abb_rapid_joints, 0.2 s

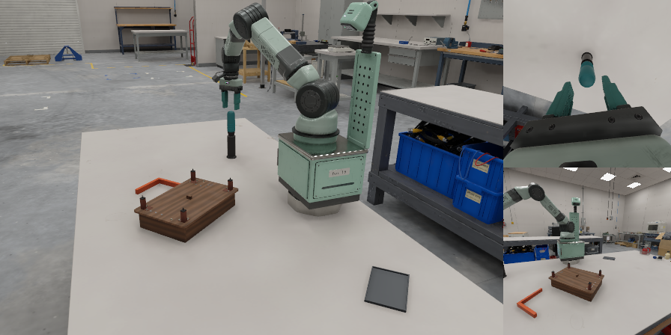R joints 53 45 -36 86 30 58 48, 136 -561 247, 1 0 -100, 58 -82 0, 54. Camera 673 1123 659, -33 -87 -37, -94 35 1
MoveAbsJ [53.3,45.3,-35.6,86.4,29.7,57.7,47.7], vmax, fine, tool0;
g_MoveTo 54.4;

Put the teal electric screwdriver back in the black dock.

Stop;
